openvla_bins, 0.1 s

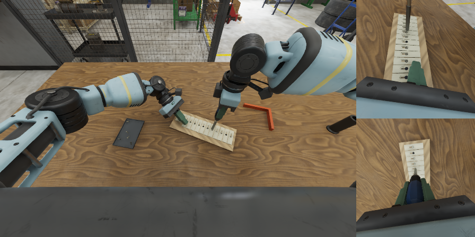R 158 -25 443, 0 57 82, -29 79 -55, 28. L 32 16 563, 63 73 26, -58 67 -46, 0. Base. Head 0 55. Camera 1261, 0 -57 -82

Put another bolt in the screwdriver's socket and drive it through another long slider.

128 127 127 128 128 128 0 128 128 128 128 128 128 9 128 128 128 128 128
